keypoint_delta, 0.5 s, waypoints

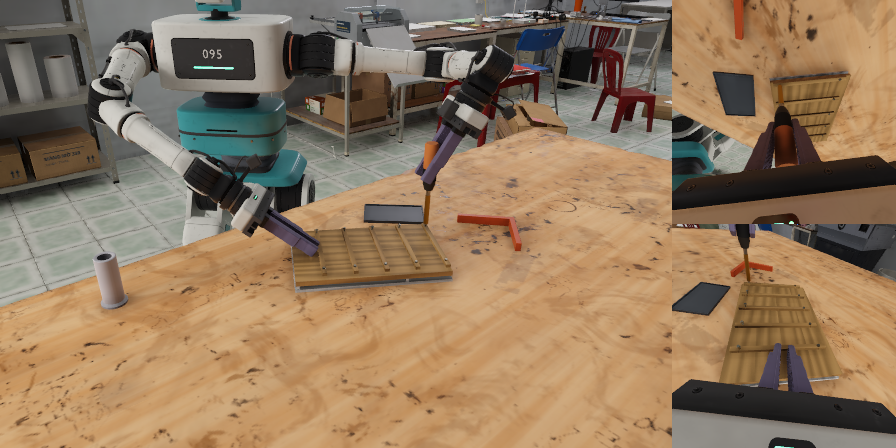R -53 540 956, 81 58 -7, -9 0 -100, 12. L 191 422 1064, -49 87 -9, 19 0 -98, 30. Base. Camera 580, 0 45 89, 100 0 0

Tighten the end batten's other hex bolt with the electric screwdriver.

R500512501496505502496505502 L500508499494501530505500470 B500500500
